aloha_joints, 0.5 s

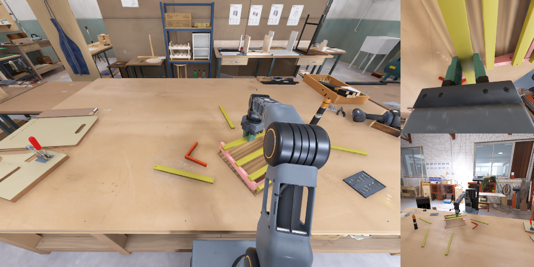R joints 8 30 79 0 71 -126, 573 -72 902, 0 0 -100, -89 -46 0, 26. Torso joints 345. Base. Camera 25 167 1382, 76 1 -65, 1 -100 0
[0.142, 0.521, 1.374, 0.008, 1.246, -2.192, 0.28, 0.345, 0.000, 0.000, 0.000]

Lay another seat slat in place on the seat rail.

[0.198, 0.657, 1.316, 0.008, 1.169, -2.292, 0.00, 0.345, 0.000, 0.000, 0.000]
